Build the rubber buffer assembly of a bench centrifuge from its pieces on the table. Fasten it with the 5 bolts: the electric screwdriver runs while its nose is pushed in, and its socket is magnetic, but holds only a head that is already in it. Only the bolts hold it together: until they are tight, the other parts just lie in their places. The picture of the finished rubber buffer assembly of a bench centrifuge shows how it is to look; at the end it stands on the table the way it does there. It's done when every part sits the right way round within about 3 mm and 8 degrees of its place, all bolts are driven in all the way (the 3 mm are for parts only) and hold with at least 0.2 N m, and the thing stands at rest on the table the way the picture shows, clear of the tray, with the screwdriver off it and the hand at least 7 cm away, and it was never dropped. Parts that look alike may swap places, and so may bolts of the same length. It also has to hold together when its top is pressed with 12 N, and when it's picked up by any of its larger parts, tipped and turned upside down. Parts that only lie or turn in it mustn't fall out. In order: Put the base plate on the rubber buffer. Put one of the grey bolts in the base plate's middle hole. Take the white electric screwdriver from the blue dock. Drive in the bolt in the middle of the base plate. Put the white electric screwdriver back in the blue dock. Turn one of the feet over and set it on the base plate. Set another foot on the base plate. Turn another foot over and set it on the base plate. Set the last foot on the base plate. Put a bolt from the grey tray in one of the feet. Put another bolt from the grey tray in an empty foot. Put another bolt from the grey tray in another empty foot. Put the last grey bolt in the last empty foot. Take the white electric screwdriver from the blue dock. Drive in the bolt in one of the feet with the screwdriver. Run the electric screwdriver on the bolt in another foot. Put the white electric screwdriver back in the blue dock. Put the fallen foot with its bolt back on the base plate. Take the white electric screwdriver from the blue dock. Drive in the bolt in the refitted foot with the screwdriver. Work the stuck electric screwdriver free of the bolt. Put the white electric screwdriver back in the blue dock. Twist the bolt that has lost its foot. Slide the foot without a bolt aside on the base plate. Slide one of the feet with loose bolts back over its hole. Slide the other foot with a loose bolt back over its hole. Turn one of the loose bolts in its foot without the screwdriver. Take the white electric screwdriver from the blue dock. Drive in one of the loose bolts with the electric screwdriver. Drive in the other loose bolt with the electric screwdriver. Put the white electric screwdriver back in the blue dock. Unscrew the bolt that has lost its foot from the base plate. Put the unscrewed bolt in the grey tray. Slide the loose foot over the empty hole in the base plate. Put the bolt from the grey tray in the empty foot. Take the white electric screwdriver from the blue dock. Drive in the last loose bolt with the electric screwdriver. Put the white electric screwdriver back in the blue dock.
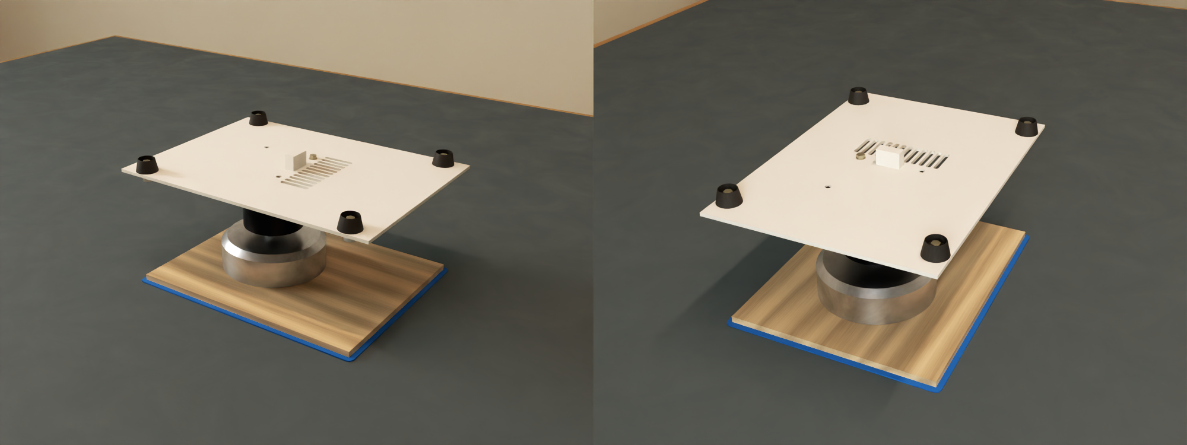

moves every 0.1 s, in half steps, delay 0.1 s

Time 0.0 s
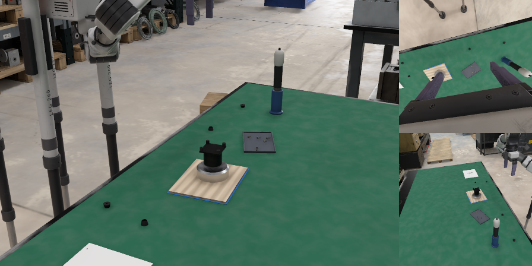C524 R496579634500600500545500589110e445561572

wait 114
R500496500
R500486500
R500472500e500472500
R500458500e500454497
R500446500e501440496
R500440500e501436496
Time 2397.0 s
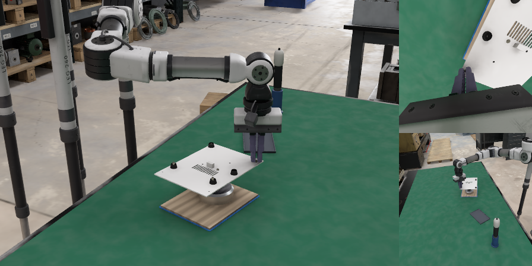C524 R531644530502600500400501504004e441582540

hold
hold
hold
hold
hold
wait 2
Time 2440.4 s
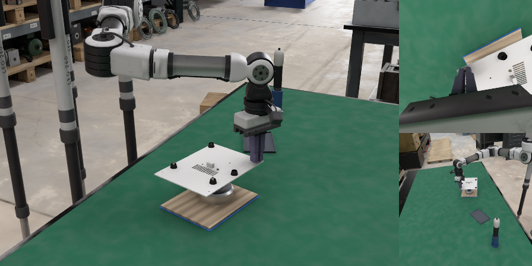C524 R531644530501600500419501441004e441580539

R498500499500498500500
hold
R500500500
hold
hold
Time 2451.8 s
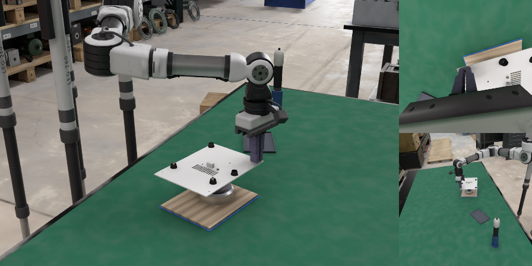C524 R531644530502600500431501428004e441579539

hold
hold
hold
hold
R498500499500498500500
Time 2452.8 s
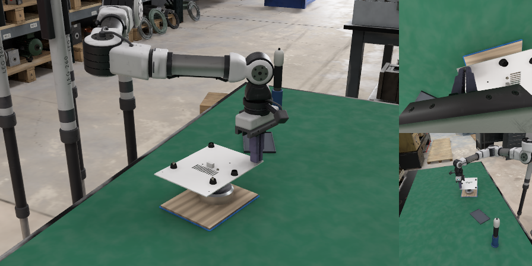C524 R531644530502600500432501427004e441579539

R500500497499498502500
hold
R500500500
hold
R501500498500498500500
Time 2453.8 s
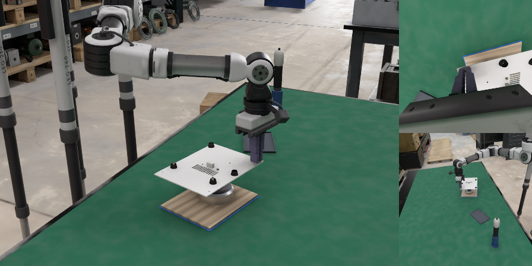C524 R531644530501600500433501426004e441579539

R500500500500498500500
hold
hold
hold
hold
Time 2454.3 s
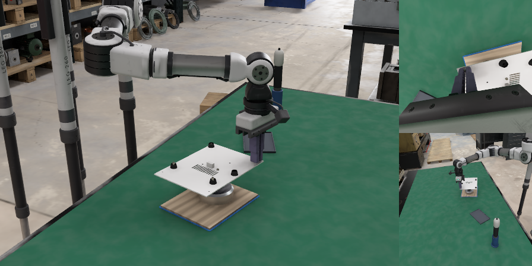C524 R531644530501600500434501425004e441579539

R500500500500498500500
hold
hold
hold
R499500502500498500500
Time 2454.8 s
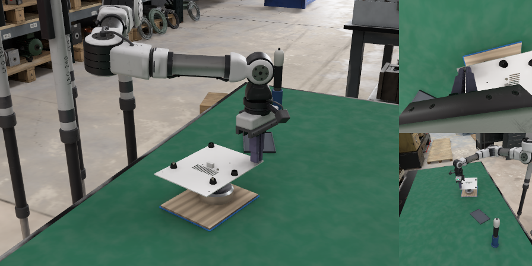C524 R531644530501600500434501425004e441579539

hold
hold
hold
hold
R499500502500498500500
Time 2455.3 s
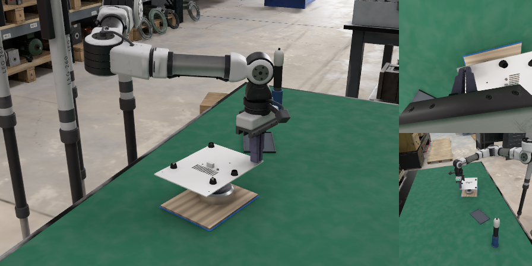C524 R531644530501600500435501424004e441579539

hold
hold
hold
hold
R500500500500498500500
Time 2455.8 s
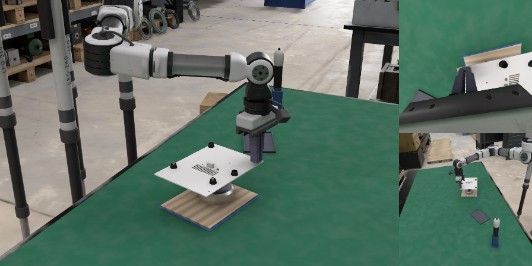C524 R531644530501600500436501424004e441579539

hold
hold
hold
hold
hold
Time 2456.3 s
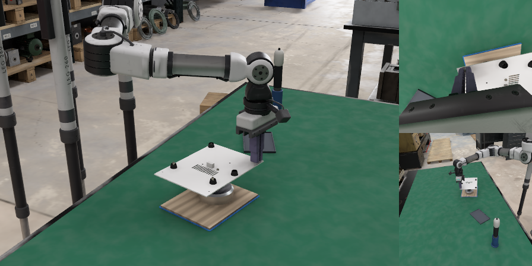C524 R531644530501600500436501423004e441579539

R500502500500498500500
hold
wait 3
R500500500500498500500
hold
hold
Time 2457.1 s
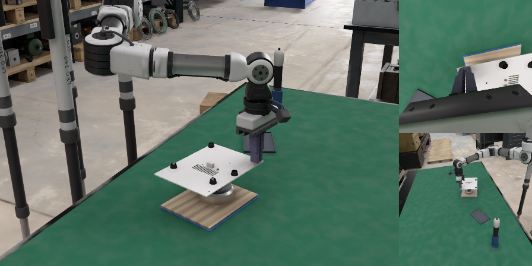C524 R531644530501600500437500422004e441579539

hold
hold
R501500498501498498500
hold
hold
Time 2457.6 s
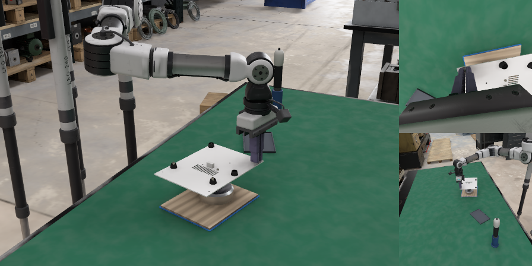C524 R531644530502600500438501421004e441579539

hold
R500500497
R500500497500498500500
hold
hold
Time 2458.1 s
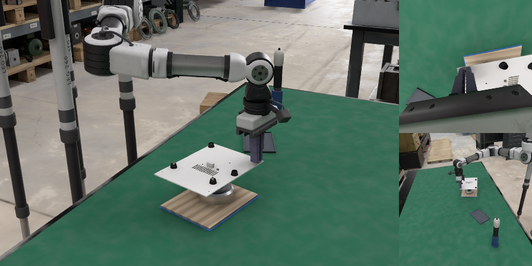C524 R531644530502600500439501421004e441579539

hold
hold
hold
R500500497499500502514
R500500497499500502509
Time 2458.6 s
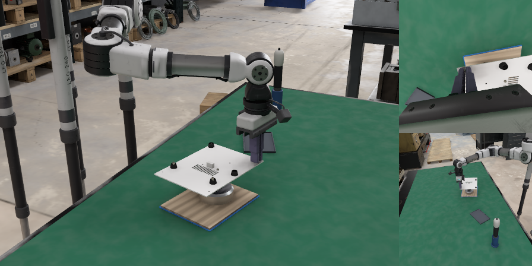C524 R531644530502600500439501421004e441579539

hold
hold
hold
hold
hold
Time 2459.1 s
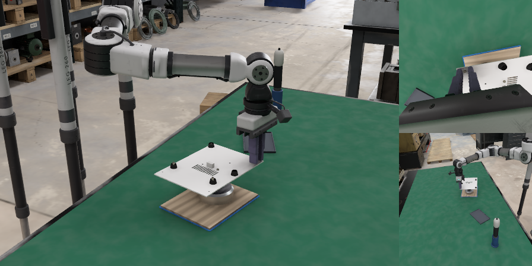C524 R531644529501600500439501421013e441579539

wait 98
R500498500
R499494502
R499488502
R500484500
R492478491497498498500
R482472481495494494510
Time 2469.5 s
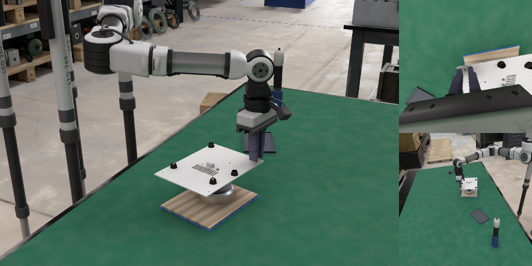C524 R531642529501600500439501421013e440577539

R467470465491488486500
R459474451487484480518
R455486443486482479500e413512512
R457496445486482479500
R464504458490484483500
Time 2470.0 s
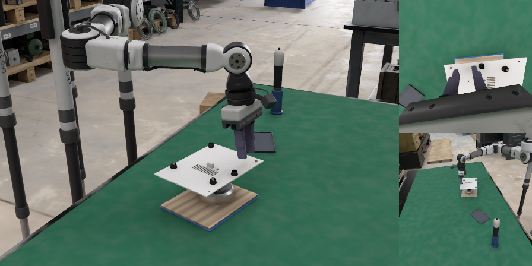C524 R522636519515598491449500414031e422578541

R473510472494490488500
R488506486
hold
hold
hold
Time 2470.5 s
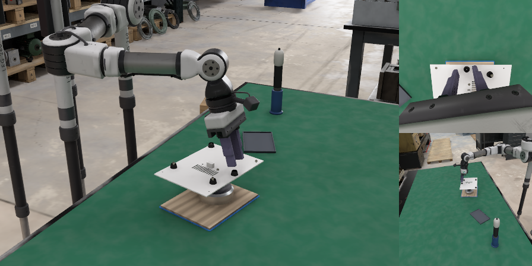C524 R518637514523597489454500411031e416580542

hold
hold
hold
hold
R500498500
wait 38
R500502500
R500510500
R501518498
